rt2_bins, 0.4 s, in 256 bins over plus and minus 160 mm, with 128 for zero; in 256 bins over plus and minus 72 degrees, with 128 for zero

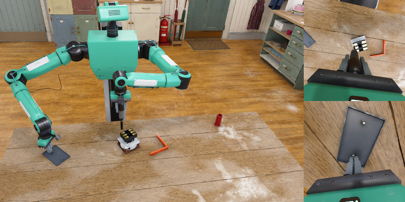R 517 -424 15, 0 0 -100, 94 -33 0, 3. L 516 19 296, -1 1 -100, 1 100 1, 34. Base. Camera 1636 -33 1166, -80 16 -58, 16 99 5

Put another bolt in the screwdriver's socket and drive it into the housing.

0 130 146 156 136 131 133 255 146 107 138 128 128 128 197 128 128 128
